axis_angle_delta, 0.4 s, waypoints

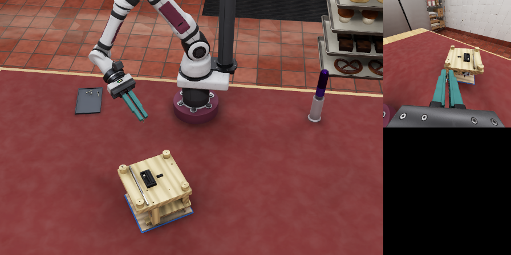R 278 -134 207, 61 65 -45, 68 -72 -13, 6. Camera 1340 169 1224, -71 -10 -70, -13 99 -1

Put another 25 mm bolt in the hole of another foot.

position: 6.5 6.7 0.1; rotation: 0.46 -0.80 0.39 16.1; gripper: 0.5
